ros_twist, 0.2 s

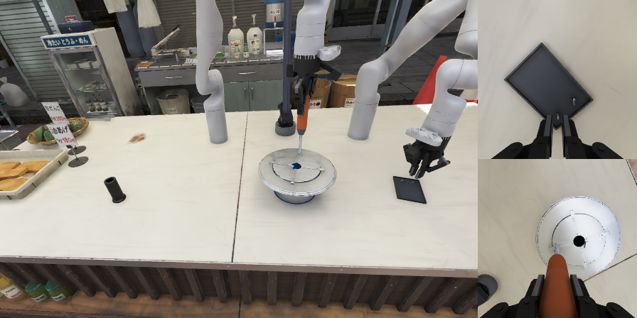R 362 13 291, 0 0 -100, 86 -51 0, 32. L 403 393 61, 0 0 -100, -87 -50 0, 11. Camera 1041 -112 574, -81 -11 -58, -8 99 -8

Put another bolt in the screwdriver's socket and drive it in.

right_twist: {linear: {x: 0.000, y: 0.000, z: 0.000}, angular: {x: 0.00, y: 0.00, z: 0.00}}
right_gripper: {position: 0.022}
left_twist: {linear: {x: 0.000, y: 0.000, z: 0.000}, angular: {x: 0.00, y: 0.00, z: 0.00}}
left_gripper: {position: 0.011}
